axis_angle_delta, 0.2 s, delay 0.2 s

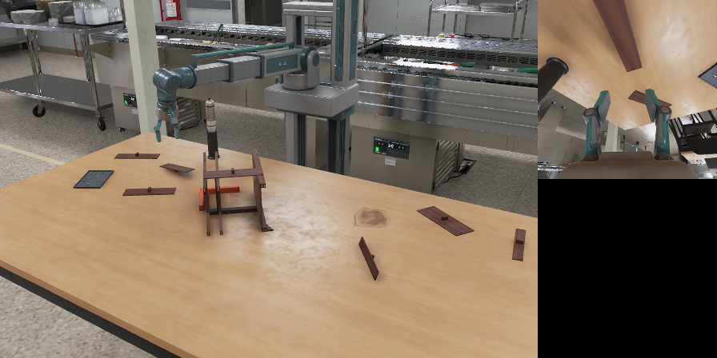R 793 -123 121, -14 -24 -96, 87 -50 0, 56. Base. Camera 2144 1238 763, -76 -51 -40, -55 83 -3

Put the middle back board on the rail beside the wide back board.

position: 2.8 9.9 -4.3; rotation: -0.19 0.09 0.98 14.5
base: 0.0 0.0 0.0
